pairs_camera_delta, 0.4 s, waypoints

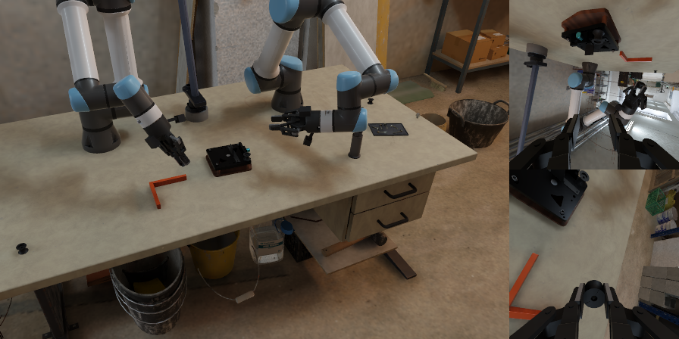R -236 -37 1404, 52 76 40, 63 -1 -78, 26. L 76 -160 1493, -97 0 24, -18 67 -72, 42. Camera 1715, 1 -81 -59

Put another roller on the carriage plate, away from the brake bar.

R: position x=+85 y=-51 z=+17 rotation rx=-1.7 ry=+6.5 rz=-9.2 grip=-26 | L: position x=+29 y=-16 z=-22 rotation rx=+23.7 ry=-10.7 rz=+17.2 grip=+5
